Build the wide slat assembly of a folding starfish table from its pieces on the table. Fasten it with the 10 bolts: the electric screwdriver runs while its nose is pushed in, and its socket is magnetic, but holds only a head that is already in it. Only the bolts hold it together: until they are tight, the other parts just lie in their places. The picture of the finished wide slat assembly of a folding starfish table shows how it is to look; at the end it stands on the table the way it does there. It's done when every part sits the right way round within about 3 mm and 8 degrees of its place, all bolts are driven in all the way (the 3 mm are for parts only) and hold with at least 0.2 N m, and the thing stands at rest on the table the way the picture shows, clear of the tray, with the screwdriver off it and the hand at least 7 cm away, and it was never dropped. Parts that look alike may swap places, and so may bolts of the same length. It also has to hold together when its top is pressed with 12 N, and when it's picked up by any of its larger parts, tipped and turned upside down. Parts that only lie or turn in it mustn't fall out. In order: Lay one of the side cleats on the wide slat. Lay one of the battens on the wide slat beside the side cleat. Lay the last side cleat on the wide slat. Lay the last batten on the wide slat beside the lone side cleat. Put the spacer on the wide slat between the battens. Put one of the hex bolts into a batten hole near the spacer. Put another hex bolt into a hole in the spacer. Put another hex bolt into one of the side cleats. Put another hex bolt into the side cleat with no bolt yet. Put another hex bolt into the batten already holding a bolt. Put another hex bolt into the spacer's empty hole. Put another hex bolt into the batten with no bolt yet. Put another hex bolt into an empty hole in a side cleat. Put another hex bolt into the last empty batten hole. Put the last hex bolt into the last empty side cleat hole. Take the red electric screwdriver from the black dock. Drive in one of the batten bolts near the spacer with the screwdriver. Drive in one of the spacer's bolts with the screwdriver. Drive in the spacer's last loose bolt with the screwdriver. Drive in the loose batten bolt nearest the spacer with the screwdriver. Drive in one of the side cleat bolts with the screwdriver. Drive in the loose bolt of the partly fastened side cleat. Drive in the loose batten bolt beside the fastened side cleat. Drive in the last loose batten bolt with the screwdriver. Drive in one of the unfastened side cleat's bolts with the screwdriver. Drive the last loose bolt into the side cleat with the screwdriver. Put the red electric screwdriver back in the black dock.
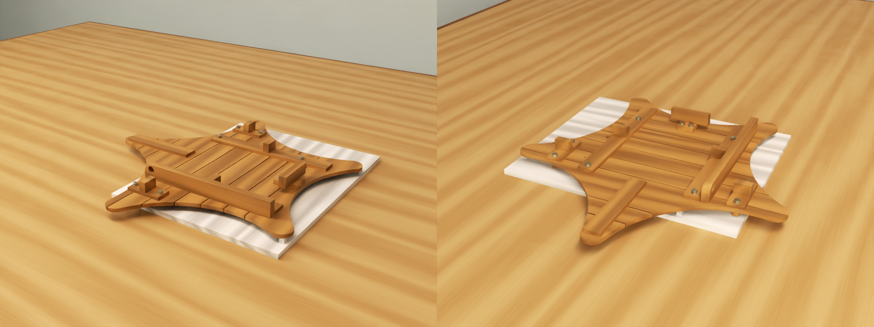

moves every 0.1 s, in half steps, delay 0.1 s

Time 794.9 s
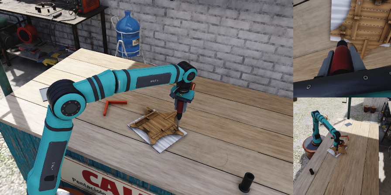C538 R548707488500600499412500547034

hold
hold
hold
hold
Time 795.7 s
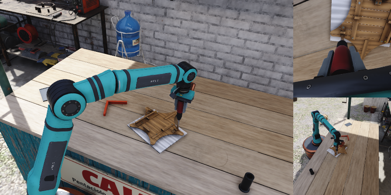C538 R548707488500600499412500547034

hold
hold
R497504499
hold
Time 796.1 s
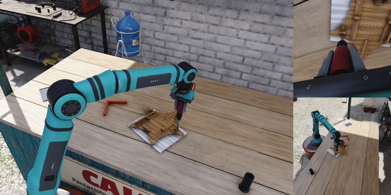C538 R548708488499600499412500547034

R497504499
hold
hold
hold
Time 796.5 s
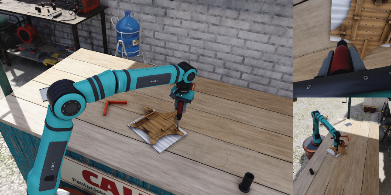C538 R548708488500600499412500547034

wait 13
R501502497501500502500
R503498494503500505500
R512498484510500510500
R522498474517500518500
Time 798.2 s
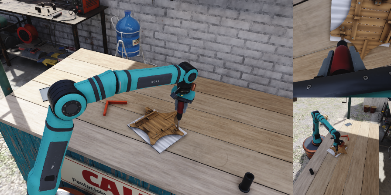C538 R548707487498600501412498547034

R529500469523500526500
R532504467524500528500
R532506467524500528500
R532506467526500527500
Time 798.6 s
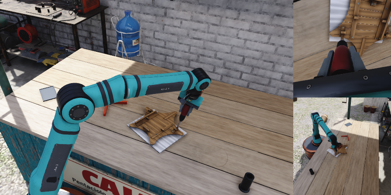C538 R553708483482597515414477546034

R528504472520500521500
R517498480514500513500
R505486493504500503500
R491476505495500496500
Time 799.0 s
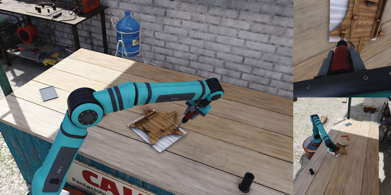C538 R558709478470592526418462542034

R488472508494500492500
R489476506495500494500
R488476502495500494500
R482474500494500492500
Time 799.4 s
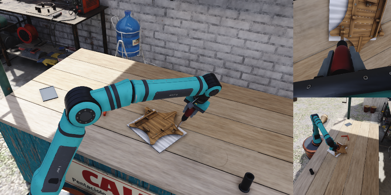C538 R556705480474594523417466544034

R470470500489500488500
R460466501484500482500
R452472503479500477500
R446478504477498474500
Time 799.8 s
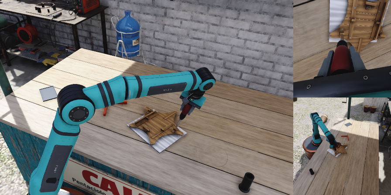C538 R552701480481597516414476546034

R446490504477500474500
R451494506479500477500
R462498505483500482500
R472500504489500488500
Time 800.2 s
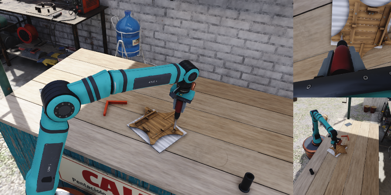C538 R543700481495600503412494548034

R480500502493500492500
hold
hold
hold
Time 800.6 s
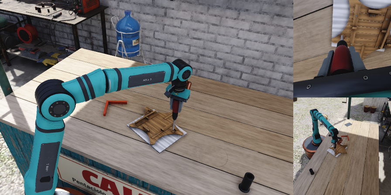C538 R541701481500600499412500548034

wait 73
R497496499
R499502503
R498510505
R498514505
R497514504
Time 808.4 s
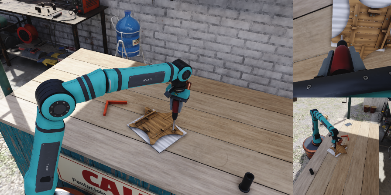C538 R541702482500600499412500548034

R498508501
R497506499
hold
hold
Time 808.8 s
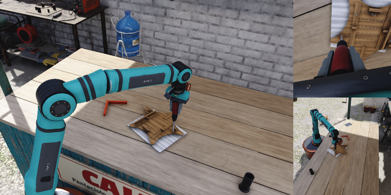C538 R541705482500600499412500548034

hold
hold
R497496499
hold
R497500499
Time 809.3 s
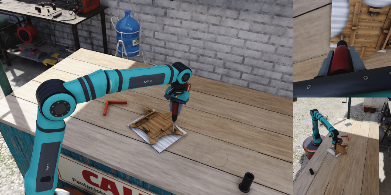C538 R541705482500600499412500548034

R497504499
R497506499
R497510499
hold
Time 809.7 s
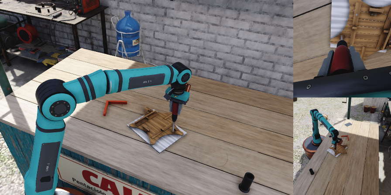C538 R541706482500600499412501548034

hold
hold
hold
hold
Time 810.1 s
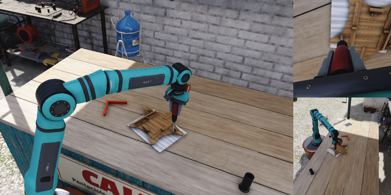C538 R541706482500600499412501548034

hold
hold
R497506499
hold
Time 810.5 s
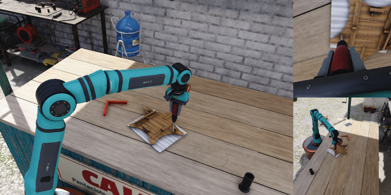C538 R541706482500600499412501548034

hold
hold
R499506498
hold
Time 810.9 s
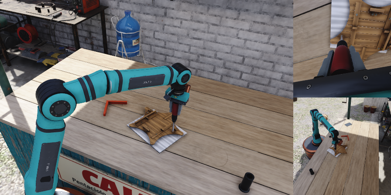C538 R541707482500600499412501548034

hold
hold
hold
hold
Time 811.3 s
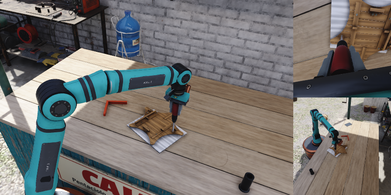C538 R541707482500600499412500548034

R497506499
hold
hold
hold
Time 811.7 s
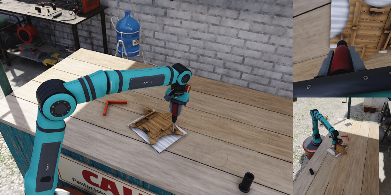C538 R541707482500600499412500548034

hold
hold
hold
R497506499
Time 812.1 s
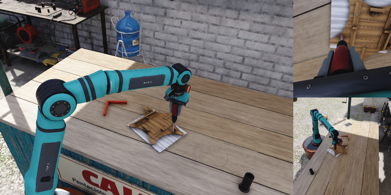C538 R541707482500600499412500548034

hold
hold
hold
hold
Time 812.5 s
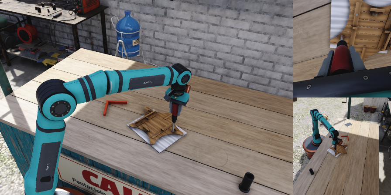C538 R541707482500600499412500548034

hold
hold
hold
R497506499
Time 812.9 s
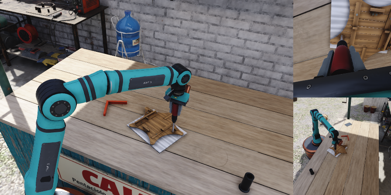C538 R541707482500600499412500548034

hold
hold
hold
hold
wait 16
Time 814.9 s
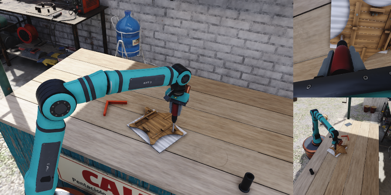C538 R541708482500600499412501548034

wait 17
R499504498
R502500495502500504500
R508498489508500507500
R514498476517500514500
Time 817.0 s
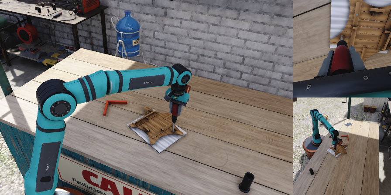C538 R541707482499600499412500548034

R520502466524500519500
R525506457528502523500
R526510456528502523500
R527512458528500523500
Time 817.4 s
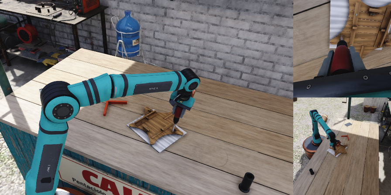C538 R544707478489599513413484547034

R526512461525498521500
R519506472516498514500
R508498485505500506500
R496484497496500496500
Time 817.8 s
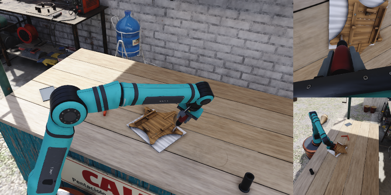C538 R548709472476593529417465542034

R489474505489500492500
R492472506
R499474498
R514474484499500498500
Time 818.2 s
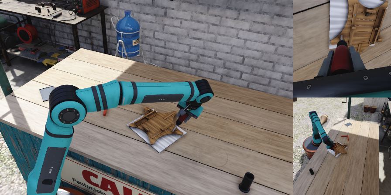C538 R548707472477594527416467543034

R526468468496500497500
R542460451495500496500
R553454437493500495500
R565452426492500493500
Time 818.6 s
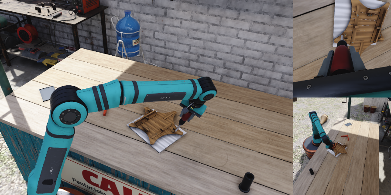C538 R552702468479594525416469544034

R574450416491500491500
R581450413491498491500
R583454409489498492500
R585460408489500492500
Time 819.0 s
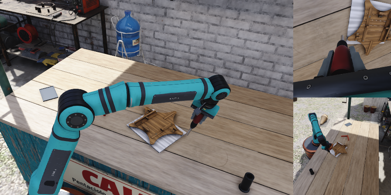C538 R563696457482596521414474545034

R584464406488500490500
R584468406488500490500
R587472404488500490500
R588474401488500490500
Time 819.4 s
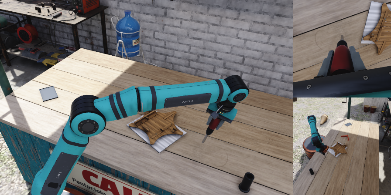C538 R577690441487598515413481546034

R590478400489500492500
R589480400488500490500
R589486400488500490500
R587490401488500491500
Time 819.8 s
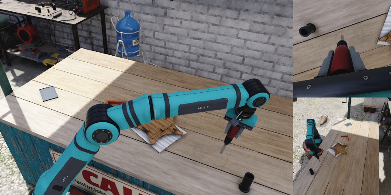C538 R593686425491599509412488547034

R583494405489500492500
R571498416490500494500
R555498434492500493500
R538498452
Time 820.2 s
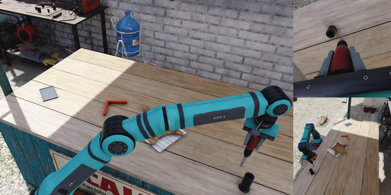C538 R610685407497600502412496547034

R524494469
hold
R505496493499500498500
R498496496
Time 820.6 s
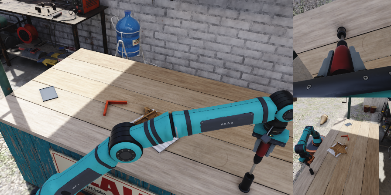C538 R615685400499600500412499548034

hold
hold
hold
hold
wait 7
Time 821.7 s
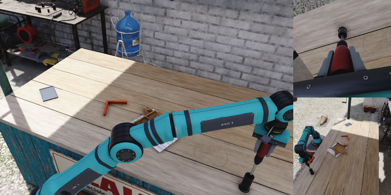C538 R615685400499600499412500548034

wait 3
R496498500
R496502500
R496512502
R496522500
R496534500
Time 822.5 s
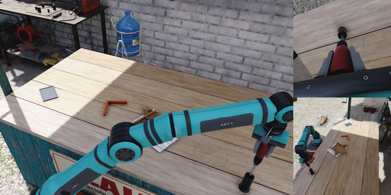C538 R615687400499600499412500548034

R496544500
R496552500
R497556499
R497558499
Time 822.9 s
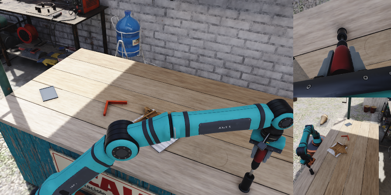C538 R615694400499600499412500548034

R496556497
R496550497
R497542499499500498500
R497530499
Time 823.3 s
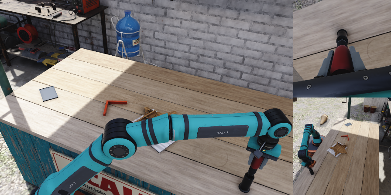C538 R615706400499600499412500548034

R497520499
R497510499
R497506499
R497502499
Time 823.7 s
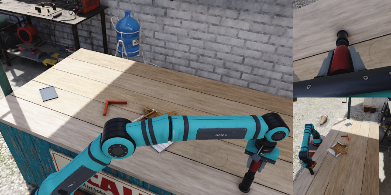C538 R615710400500600499412500548034

hold
hold
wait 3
R497498499500500500522
hold
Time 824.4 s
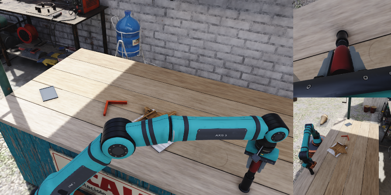C538 R615711400500600499412500548036

hold
R497498499
hold
R497492499
R497484499
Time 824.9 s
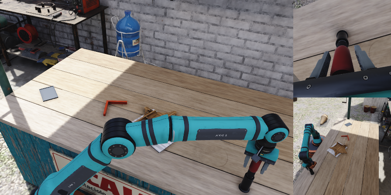C538 R615711400499600499412500548056

R497468499
R497456499
R499438498
R497424499
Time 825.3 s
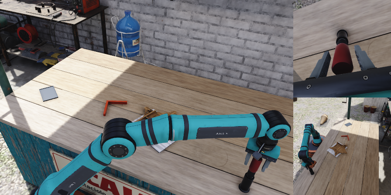C538 R615706400500600499412500548056

R498414501
R495412503
R497420504
R496432502
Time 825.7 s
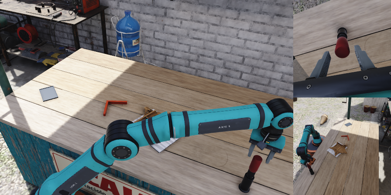C538 R615692401500600499412500548056

R498450501
R497464499
R496478500
hold
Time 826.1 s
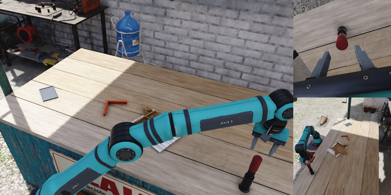C538 R615684401500600499412500548056

hold
R497496499
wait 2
E502499
E515490
E542472
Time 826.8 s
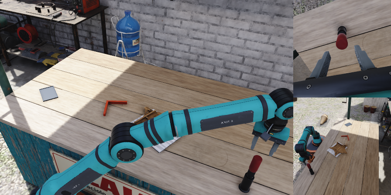C538 R615684401499600499412500548056

E577448
E609427
E631412
E637407
